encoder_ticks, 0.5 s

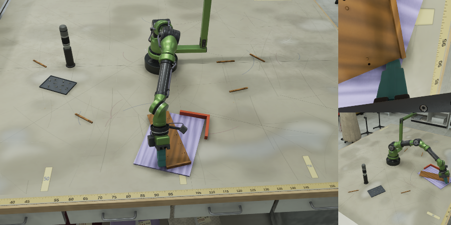R joints -5 62 -19 57 18 46 47, 661 -36 23, 42 3 -91, 89 18 42, 0. Camera 1506 -97 1079, -73 7 -68, 8 100 2
1997,2756,1836,2700,2251,2571,2583,0

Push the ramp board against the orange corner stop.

1992,2756,1858,2697,2265,2580,2575,0
